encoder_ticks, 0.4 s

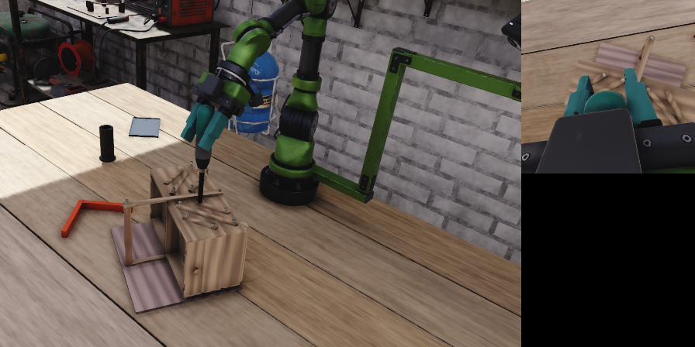R joints -16 -6 -7 109 -22 46 2, 433 50 312, 62 1 -79, 1 -100 0, 37. Camera 1016 626 708, -71 -51 -49, -63 77 12
1863,1977,1973,3293,1801,2569,2074,37

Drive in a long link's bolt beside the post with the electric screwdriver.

1863,1976,1974,3277,1799,2590,2065,27
